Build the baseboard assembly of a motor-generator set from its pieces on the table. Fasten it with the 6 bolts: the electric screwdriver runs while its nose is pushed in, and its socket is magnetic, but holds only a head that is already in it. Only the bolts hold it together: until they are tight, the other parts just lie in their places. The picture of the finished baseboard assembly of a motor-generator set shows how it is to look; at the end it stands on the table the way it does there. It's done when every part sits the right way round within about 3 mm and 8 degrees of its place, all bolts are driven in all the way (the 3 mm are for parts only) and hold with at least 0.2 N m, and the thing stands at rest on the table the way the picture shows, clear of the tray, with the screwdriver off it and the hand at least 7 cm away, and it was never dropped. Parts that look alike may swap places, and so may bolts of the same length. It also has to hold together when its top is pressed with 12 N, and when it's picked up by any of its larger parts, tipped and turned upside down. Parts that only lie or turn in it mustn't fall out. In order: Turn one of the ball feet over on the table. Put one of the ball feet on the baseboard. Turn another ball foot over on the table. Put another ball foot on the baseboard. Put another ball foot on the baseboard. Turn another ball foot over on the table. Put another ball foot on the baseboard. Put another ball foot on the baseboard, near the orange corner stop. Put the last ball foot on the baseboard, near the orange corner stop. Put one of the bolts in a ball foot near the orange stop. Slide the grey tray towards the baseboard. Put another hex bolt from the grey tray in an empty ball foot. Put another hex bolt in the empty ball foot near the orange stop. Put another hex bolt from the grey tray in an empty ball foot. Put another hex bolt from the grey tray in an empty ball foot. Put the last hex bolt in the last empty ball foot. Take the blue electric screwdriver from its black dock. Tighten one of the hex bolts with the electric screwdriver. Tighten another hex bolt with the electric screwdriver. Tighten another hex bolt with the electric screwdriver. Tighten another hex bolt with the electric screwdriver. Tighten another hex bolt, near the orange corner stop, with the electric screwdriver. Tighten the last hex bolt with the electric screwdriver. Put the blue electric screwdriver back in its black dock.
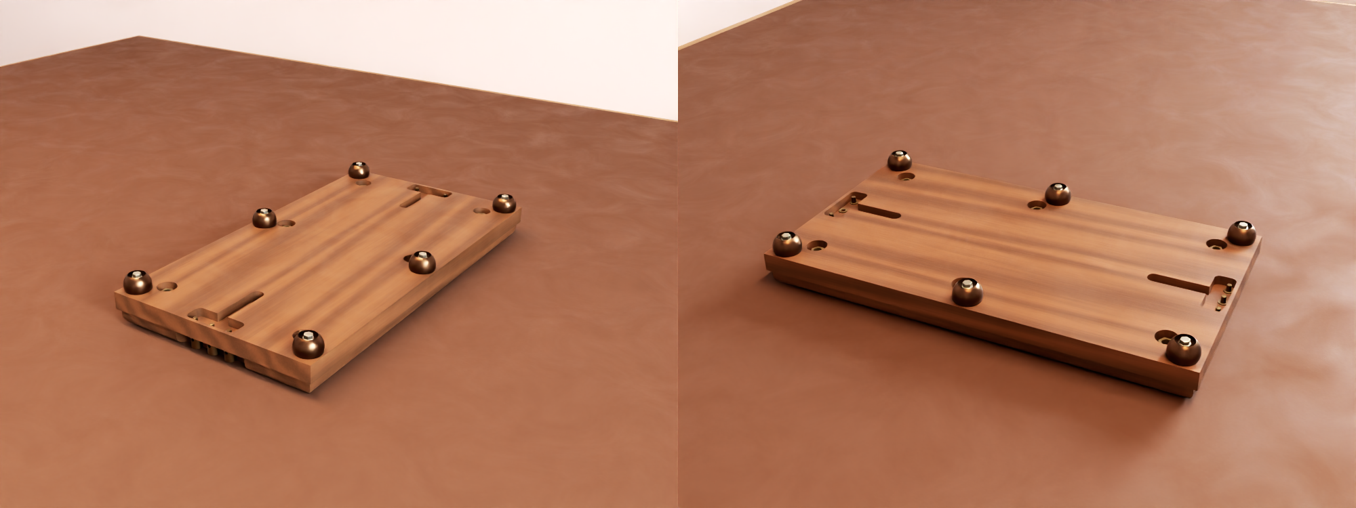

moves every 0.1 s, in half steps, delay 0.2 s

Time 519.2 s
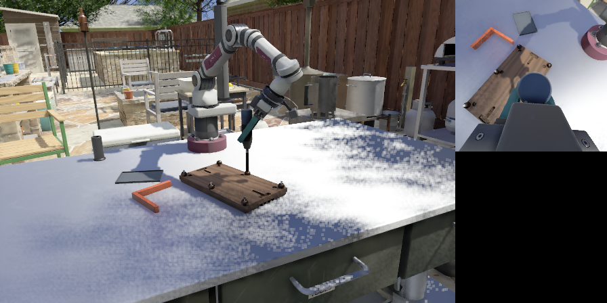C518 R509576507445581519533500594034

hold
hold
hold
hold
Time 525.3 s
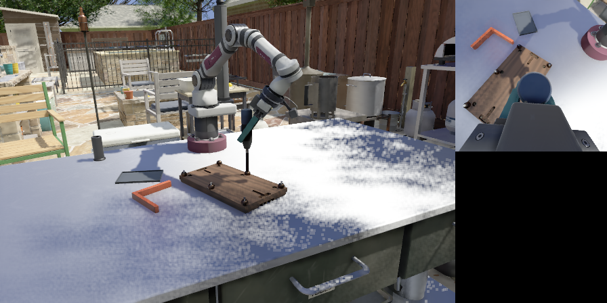C518 R509576507445581519533500594034

hold
hold
hold
hold
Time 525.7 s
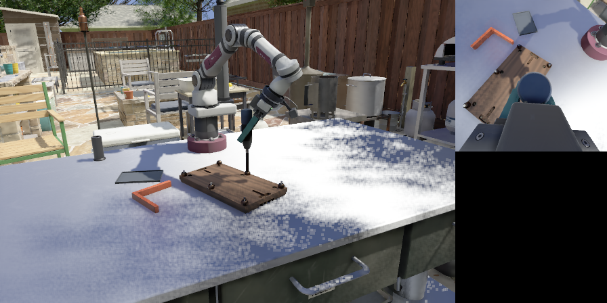C518 R509576507445581519533500594034

R500488500
R500474500
R506462492500490500500
R516458480500476500500
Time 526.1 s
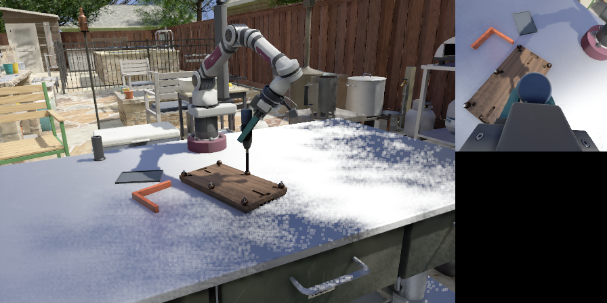C518 R509575507445581519533500594034

R529468461502460501500
R536484446500448500500
R542494439499442502500
R547496432498438499500
